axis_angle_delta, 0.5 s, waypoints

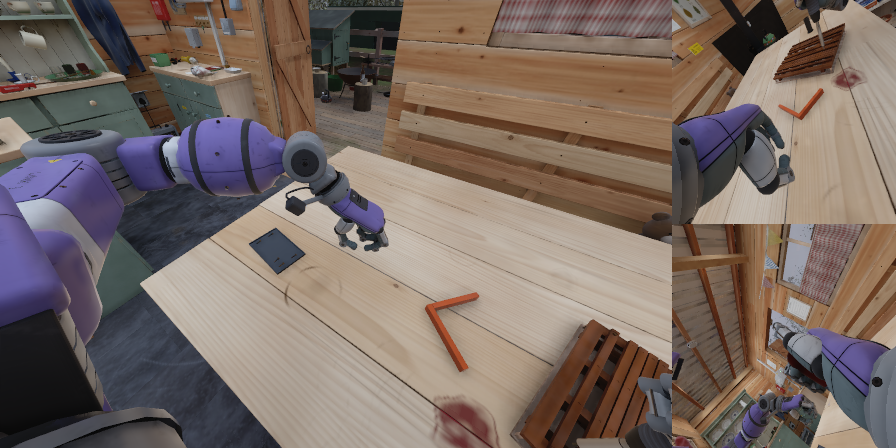R 343 -148 285, -17 93 33, 95 7 30, 0, tips 66 95 79, 21 35 73, 5 36 72, -11 34 67. L 444 182 141, 0 1 -100, -45 89 1, 4, tips 18 -33 106, 18 -61 108, 6 -43 74, -10 -40 66. Base. Head 36 44. Camera 168 48 507, 59 42 -69, 58 -81 0

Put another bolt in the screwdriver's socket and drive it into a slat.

right position: 0.2 -0.6 -3.6; rotation: 0.35 0.94 -0.02 1.6; thumb: -0.3 0.2 0.0; index: 0.0 0.0 -0.5; middle: 0.0 0.2 -0.8; ring: 0.0 0.3 -0.6
left position: 0.0 0.0 0.0; rotation: 0.21 0.81 -0.55 0.1; gripper: 0.4; thumb: 0.0 -0.1 0.0; index: 0.0 0.1 0.1; middle: 0.0 0.0 0.0; ring: 0.0 -0.1 0.0
base: 0.0 0.0 0.0
head: -0.1 0.0
